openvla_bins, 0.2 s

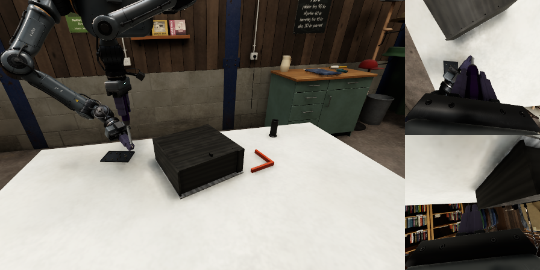R -316 50 862, 67 71 -23, 62 -36 69, 2. L -308 -96 776, 2 89 46, -13 46 -88, 27. Base. Camera 581, -2 -89 -46

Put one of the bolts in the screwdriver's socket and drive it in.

128 127 128 128 128 128 0 129 130 129 128 130 129 0 128 128 128
